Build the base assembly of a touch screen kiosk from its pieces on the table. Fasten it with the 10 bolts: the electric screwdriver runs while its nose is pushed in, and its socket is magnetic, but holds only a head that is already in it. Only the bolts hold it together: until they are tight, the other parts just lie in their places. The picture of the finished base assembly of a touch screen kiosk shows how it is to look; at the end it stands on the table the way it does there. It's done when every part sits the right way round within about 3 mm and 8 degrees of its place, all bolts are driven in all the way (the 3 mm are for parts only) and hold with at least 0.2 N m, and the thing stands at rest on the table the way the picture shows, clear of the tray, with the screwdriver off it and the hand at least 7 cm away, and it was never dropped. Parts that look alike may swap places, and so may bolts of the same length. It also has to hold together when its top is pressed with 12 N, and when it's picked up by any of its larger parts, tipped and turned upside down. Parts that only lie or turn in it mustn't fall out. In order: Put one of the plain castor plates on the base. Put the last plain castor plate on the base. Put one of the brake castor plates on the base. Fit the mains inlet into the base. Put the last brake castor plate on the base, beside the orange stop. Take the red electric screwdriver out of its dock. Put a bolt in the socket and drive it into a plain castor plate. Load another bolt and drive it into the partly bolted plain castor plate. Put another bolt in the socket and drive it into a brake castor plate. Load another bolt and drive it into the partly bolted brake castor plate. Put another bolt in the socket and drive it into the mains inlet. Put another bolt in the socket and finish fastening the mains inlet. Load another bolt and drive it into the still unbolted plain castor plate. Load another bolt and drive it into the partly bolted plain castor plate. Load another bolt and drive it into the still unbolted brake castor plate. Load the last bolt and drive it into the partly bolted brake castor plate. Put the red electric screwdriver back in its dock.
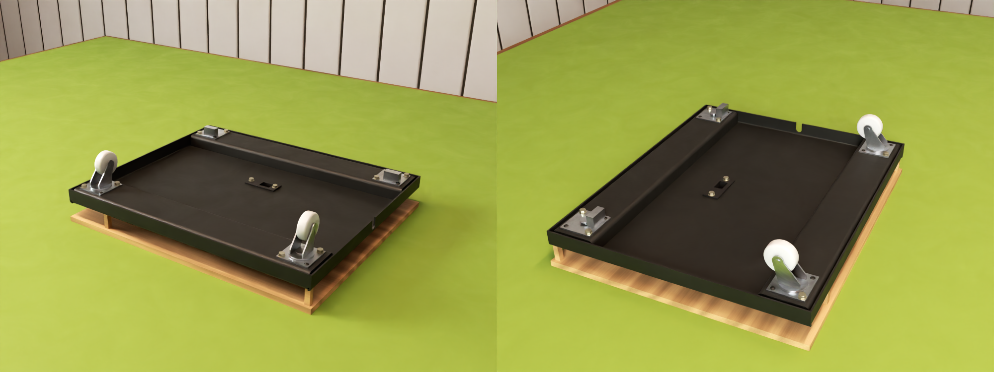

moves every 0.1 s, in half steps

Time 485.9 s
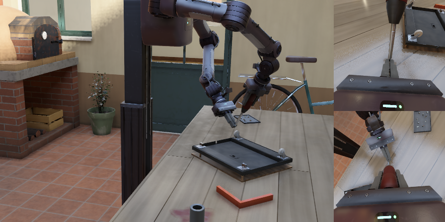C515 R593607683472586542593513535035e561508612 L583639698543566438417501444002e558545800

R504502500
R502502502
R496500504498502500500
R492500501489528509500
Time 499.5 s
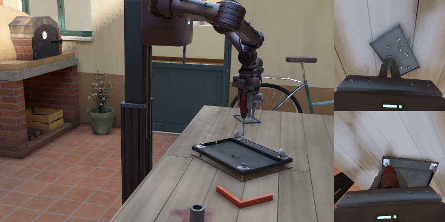C515 R585605660500600500567500426035e554508600 L618647773502600501408501539009e575522802

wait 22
R498498500 L496498500
R498502500 L496504500
R496506500 L496510498502500500500
R496504498 L496512498
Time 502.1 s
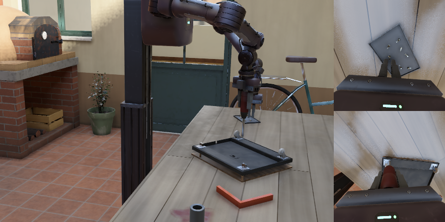C515 R585606661500600500567500426035e554509600 L618648773502600502408501538009e576523801

R498502498 L498510498
L500506500
R498498500 L498504498
R498496502
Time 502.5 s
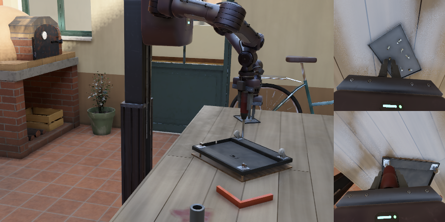C515 R586607660500600500567500426035e554509600 L618650773501600502408501538009e576524800

hold
R496498500
hold
R496498496
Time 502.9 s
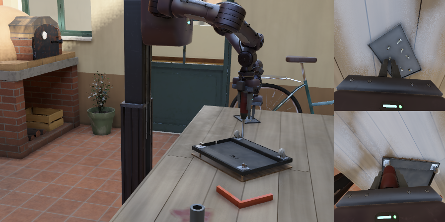C515 R585607661500600500567500426035e554509600 L618650773501600502408501538009e576524800

R499498494
R500496496
R502496498
R500496502
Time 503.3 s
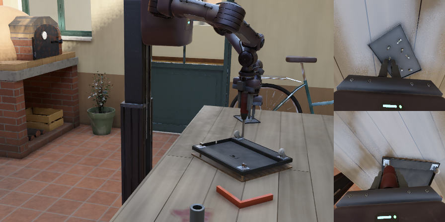C515 R586607660500600501567501426035e554509600 L618650773501600502408501538009e576524800

R498496504
R494496503
R492496499e502494500
R494498496
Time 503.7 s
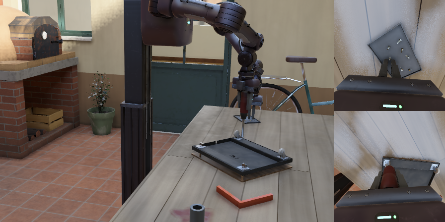C515 R585607661501600500567499426035e554509601 L618650773501600502408501538009e576524800

R499496494
R500496496
R504498498
R502500500
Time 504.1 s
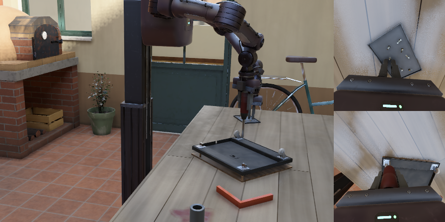C515 R586607660500600501567500426035e554508600 L618650773501600502408501538009e576524800

R496498502
R496498502
hold
R498498498
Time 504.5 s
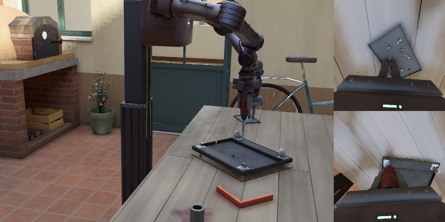C515 R586607661500600500567500426035e555509601 L618650773501600502408501538009e576524800

R498498498
hold
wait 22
L496500500500500500503
R498500500 L496500498500500500503
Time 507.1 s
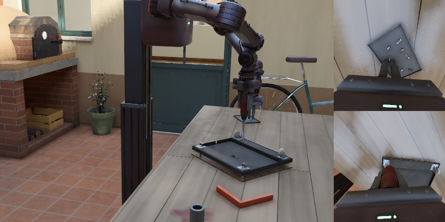C515 R586607661500600500567500426035e554509601 L618650773501600502408500538009e576524801

R498502500 L496500498500500498503
R498504500 L496500498500500498503
R498508498 L496502500500500500495
R496510498
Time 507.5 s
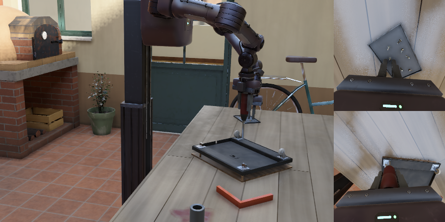C515 R586608661500600500567500426035e555509601 L618650773502600502408501538012e576524801

R496510498
hold
L500500498500500500497
hold
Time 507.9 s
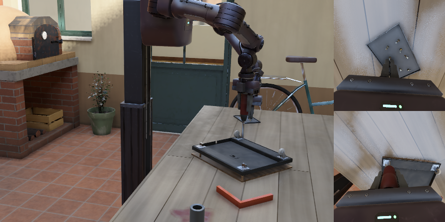C515 R586608661500600500567500426035e555509601 L618650774501600502408500538002e576524801

L502500496
hold
R498506500
hold
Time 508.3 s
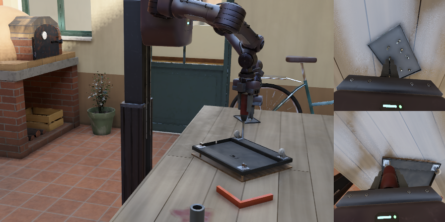C515 R586608661500600500567500426035e555510601 L618650773501600502408500538002e576524800

hold
hold
hold
R496506498
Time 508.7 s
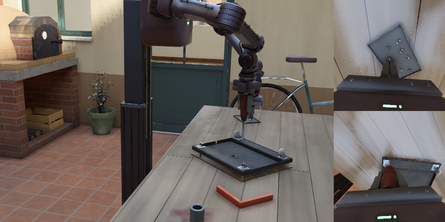C515 R586609661500600500567500426035e555510601 L618650773501600502408500538002e576524800

hold
R496508498
hold
hold
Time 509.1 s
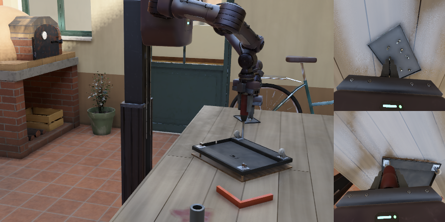C515 R586609661500600500567500426035e555510601 L618650773501600502408500538002e576524800

hold
hold
hold
hold
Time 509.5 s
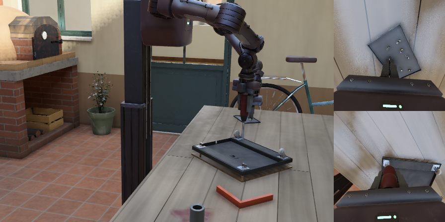C515 R586609661500600500567500426035e555510601 L618650773501600502408500538002e576524800

R496508500
hold
hold
R498506498
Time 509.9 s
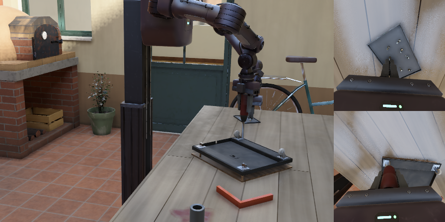C515 R586609661500600500567500426035e555510601 L618650773501600502408500538002e576524800

hold
hold
R496508500
hold
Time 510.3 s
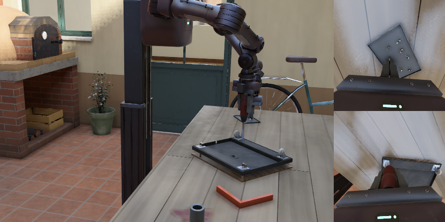C515 R586609661500600500568500427035e555510601 L618650773501600502408501538002e576524800

hold
hold
hold
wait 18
R498506500 L498496498
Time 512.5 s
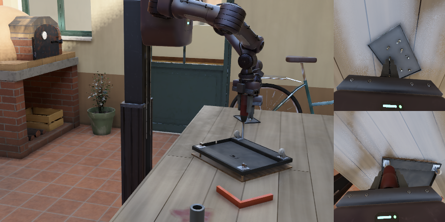C515 R586609661500600500567500426035e555510601 L618650773501600502408501538002e576524800

R498502500 L498490498
R498496500 L497480494498500500500
R498492500 L491470483496500502500
R496486500 L481468464490498503500
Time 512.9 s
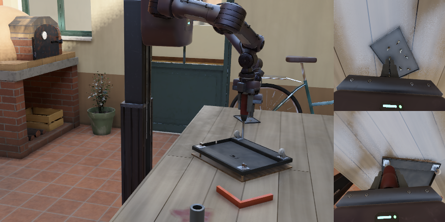C515 R586608661500600500567500426035e555510601 L618647772501600500408501538002e575522802

R496476500 L470472445483498507500
R496466502504500496500 L462480429477498508500
R494464503506500497500 L455488412471496510500e500502498
R491466507510500497500 L450492401469496509500
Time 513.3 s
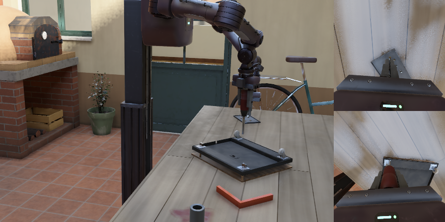C515 R585602661502600503567501426035e553507598 L610642756495599484407501536002e574521804

R489470515516500497500 L452492398469496509500
R486480525525500494500 L454496398469496511500
R481490533533500491500e454510454 L456496400469496511500
R479496534537500489500 L456494400469496509500
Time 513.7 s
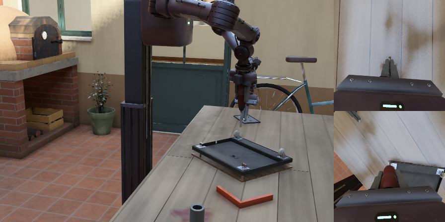C515 R583598667506598520568511427035e546508590 L600641734488591461406502533002e573525803

R479500534537500489500 L454492402471496510500
R481504533531500491500 L454492404471496510500
R486506529525500492500 L456490404469496509500
R490508525519500494500 L461492412471496510500
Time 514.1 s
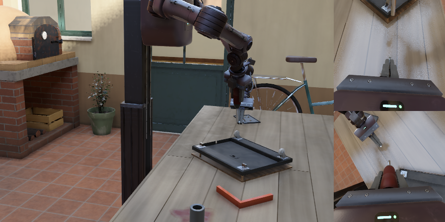C515 R579599674513590542569523431035e535513583 L591640712483579441405502530002e573531799

R492512519514500495500 L464494425475496510500
R495510512 L473496444479496506500
R497508508 L481496462486498503500
L488496479
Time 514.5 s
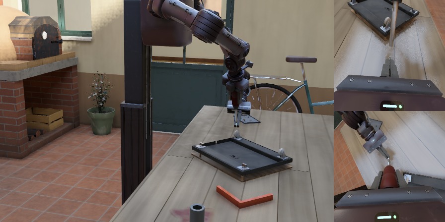C515 R579602677514587548569526433035e533516583 L585639699480568429404501527002e572537796

L495498494
hold
hold
hold
hold
R498498500
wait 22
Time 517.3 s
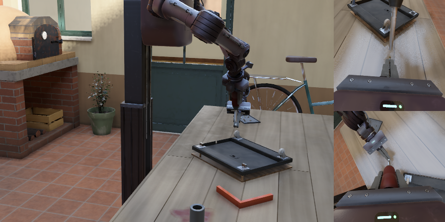C515 R579602677514587548569526433035e533516583 L585639698480568429404501527002e572537795

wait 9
R498498502
R499502506
R501508510
R501512512
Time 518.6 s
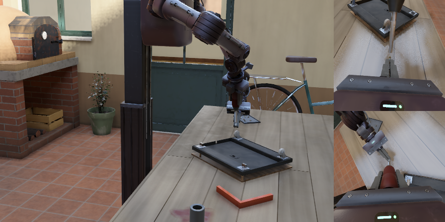C515 R579604679514587548569526433035e534517584 L585639698480568429404501527002e572537795

R499514510
R499510506
R500504504
R500502502
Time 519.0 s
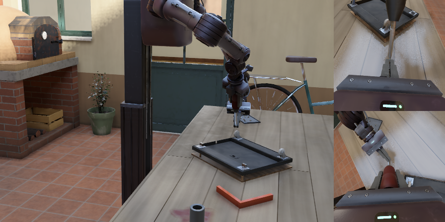C515 R580607680514587548569526433035e536519586 L585639698480568429404501527002e572537795

hold
R500500500
L498496500
R498498504
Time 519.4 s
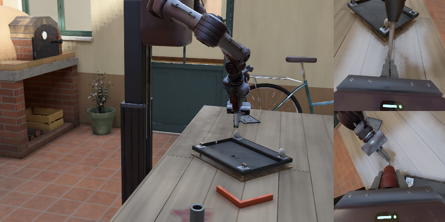C515 R580607681514587548569526433035e536519586 L585639699481568429404501527002e572537795

R496498504
R494498501
R494500499
R494502498
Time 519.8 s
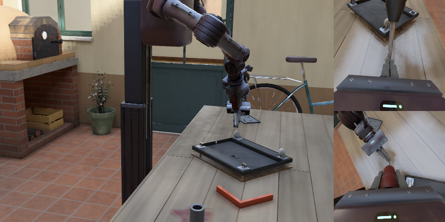C515 R579607681515586548569526432035e536519586 L584639699480568429404501527002e572537795

R496502496
R500500498
R502498502e511494507
R501498508
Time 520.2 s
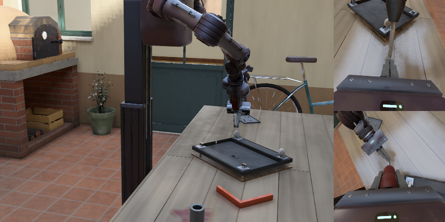C515 R580607680514587548569526433035e536519586 L585639699481568429404501527002e572537795

R497498508
R492500505
R490500501
R494504496
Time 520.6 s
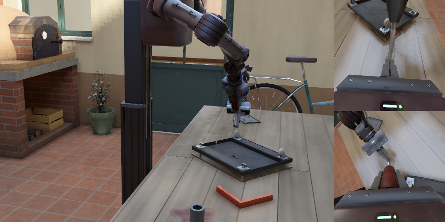C515 R579607681515587548569525432035e536519586 L584639699480568429404501527002e572537795

R497504494
R500502498
R500500502497486494500
R500502502490452473500 L498496500
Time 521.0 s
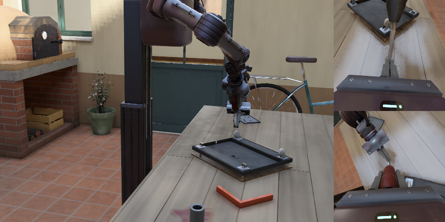C515 R579607681514586549576522439035e536519586 L585639698481568429404501527002e572537795

R498502502488424457500e519480508
R498502502486414453500
R498500502486412453500
R498498502486414453500e523474512
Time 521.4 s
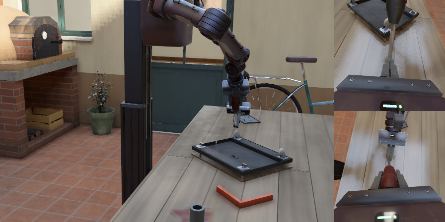C515 R580607681514586549599485499035e539514587 L585639698481568429404501527001e572537795

R498498500487428459500
R498498500494460477500
hold
hold
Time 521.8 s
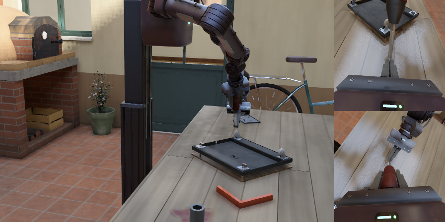C515 R580607681514586549593471524035e541511587 L584639698480568429404501527001e572537795

hold
hold
hold
hold
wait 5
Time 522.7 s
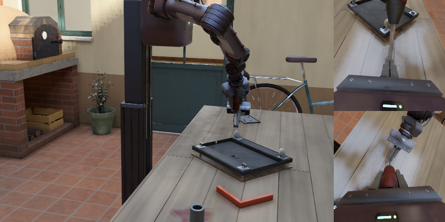C515 R580607681514586549593472524035e541511587 L584639698480568429404501527002e572537795

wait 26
L498500500500500500515
L498500500500500500508
hold
hold
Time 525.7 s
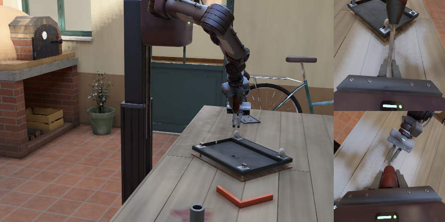C515 R580608681514586549593472524035e542511588 L585639698480568429404501527014e572537795

R496494498
R494488496500500500500
R493480489498506502500 L498496502
R493472483494516505500 L501494508
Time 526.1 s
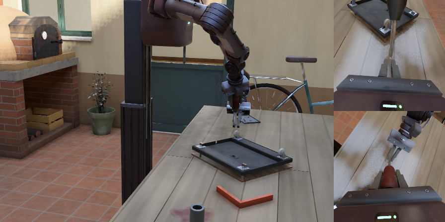C515 R579606680514587548593473523035e541510587 L584639699480568429404501527009e572537796

R494468477491530509500 L506492521502502498500
R494468471485546515500 L513492537506504497500
R493472469480558520500e523480514 L520496554513508493500
R492476471478568524500 L528500569521514488500e513466509
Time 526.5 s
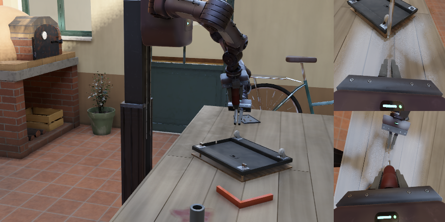C515 R578599674517593533599484493035e542506587 L588638706480572433405502530009e572534799

R490480471476572524500 L537502579525516484500
R490478471476572524500 L545504586530518482500
R488486471478568524500 L543508590532520483500
R490494475480560520500e538488545 L547504588532520483500
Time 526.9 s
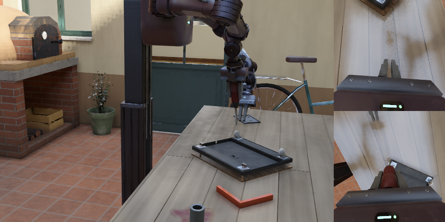C515 R576596667510599508583496445035e551503595 L597639725483586453410506544009e575526801

R490510481485546515500e533484539 L545504588532520483500
R493522485491528509500 L543504584532520481500e521470494
R495528490496514506500 L541504588532518481500e534454483
R499530492498506502500 L545500588532518481500e543444471
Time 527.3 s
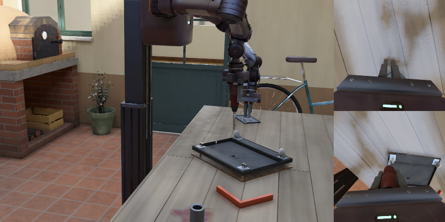C515 R575600665502600498568497426035e556501601 L607640745490597476419506558009e579518800

R499528494 L541506588532518483500e541454469
R500514498 L536508577527516484500e535466467
L527514562521514488500e527482468
R498498500 L518518544515510491500
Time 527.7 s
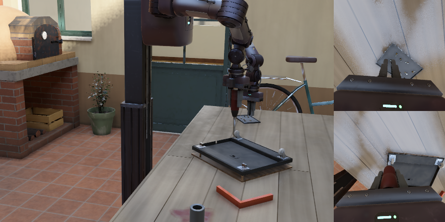C515 R576605664502600498567497426035e556504602 L615643762500600497427502569009e586510794

L510520525510504495500e514510473
L501518508
R498496498 L500512498
hold
